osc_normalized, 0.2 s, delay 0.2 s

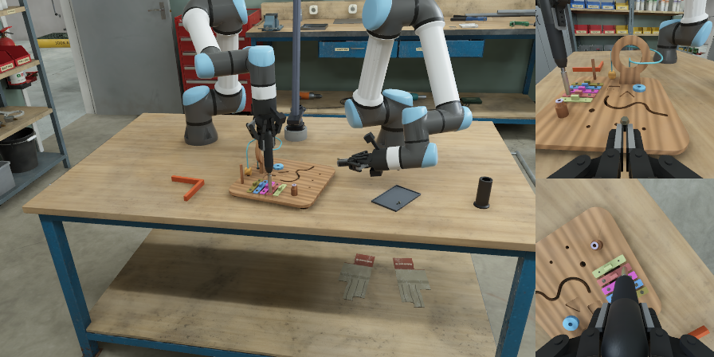R 550 -4 211, 2 1 -100, 73 -68 1, 30. L 443 241 98, -17 -96 -22, -98 17 1, 2. Camera 1915 318 796, -87 -21 -46, -21 98 -5

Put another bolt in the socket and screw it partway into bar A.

[0.004, -0.002, 0.056, 0.000, 0.000, 0.000, 0.52, 0.000, 0.000, 0.000, 0.000, 0.000, 0.000, 1.00]
